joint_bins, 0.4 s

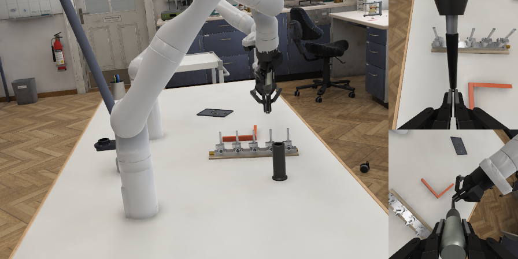R joints 3 37 -46 83 5 46 90, 512 70 263, 7 51 -86, 76 53 38, 32. L joints -35 57 -60 95 21 49 75, 527 183 119, -6 -51 -86, -99 14 -1, 3. Camera 217 -1520 623, 1 95 -31, 99 -4 -10

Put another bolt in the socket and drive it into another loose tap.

128 129 128 126 129 129 130 66 128 128 128 128 128 128 128 0
